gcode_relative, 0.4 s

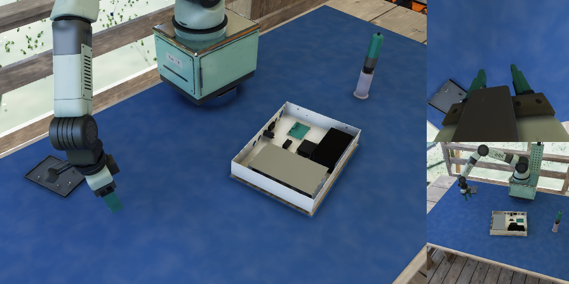R 231 -512 61, 4 17 -99, 97 -23 0, 56. Camera 876 -760 830, -55 49 -68, 67 74 0

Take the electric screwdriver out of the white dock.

G91 G1 X79.1 Y54.7 Z9.0 A3.6 B-0.8 C-1.8 S56.2
